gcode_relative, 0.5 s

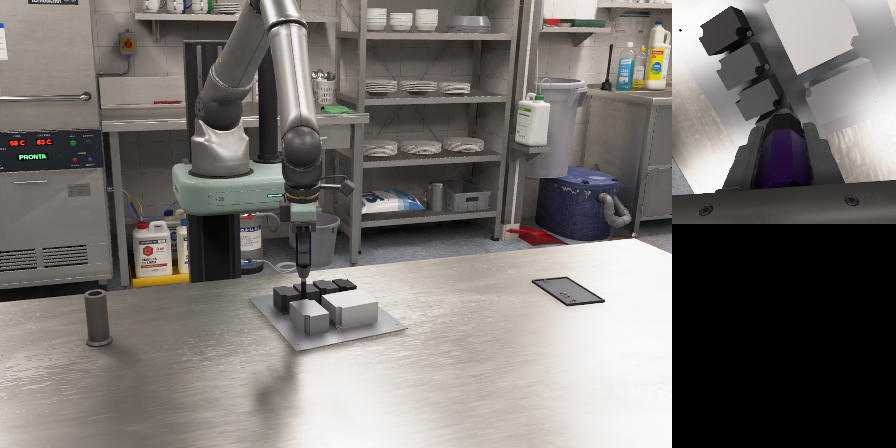R 503 83 141, -13 6 -99, 96 -25 -14, 31. Base. Camera 1755 -285 595, -90 31 -29, 32 95 2

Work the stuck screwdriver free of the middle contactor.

G91 G1 X4.4 Y-1.9 Z-4.6 A0.9 B1.8 C0.1 S1.1
